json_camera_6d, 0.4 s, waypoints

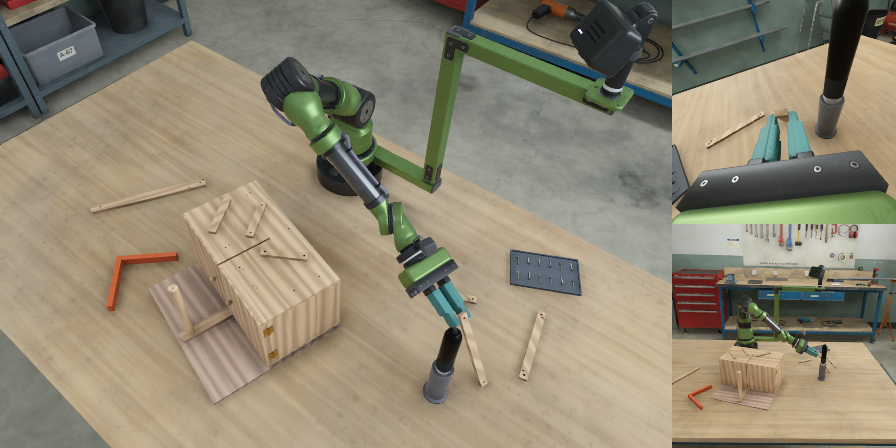R 222 170 996, 53 82 -18, -81 44 -38, 15. Camera 1745, 0 -65 -76
{"arm": {"position": [0.222, 0.170, 0.996], "rotation": [0.230, -0.351, -0.908, -0.813, 0.443, -0.377], "gripper": 0.015}}

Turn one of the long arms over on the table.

{"arm": {"position": [0.197, 0.163, 1.044], "rotation": [0.432, 0.015, -0.902, -0.813, 0.440, -0.382], "gripper": 0.013}}
